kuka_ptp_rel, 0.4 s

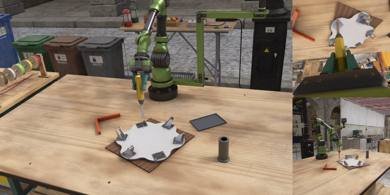R joints 2 -19 3 139 2 28 -21, 333 21 207, 58 7 -82, -12 99 0, 34. Camera 1436 589 783, -80 -39 -45, -39 92 -10

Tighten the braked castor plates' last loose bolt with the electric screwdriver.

PTP_REL {A1 0.16, A2 0.24, A3 1.10, A4 0.31, A5 -0.13, A6 -0.75, A7 1.38}
GRIP(0.3)
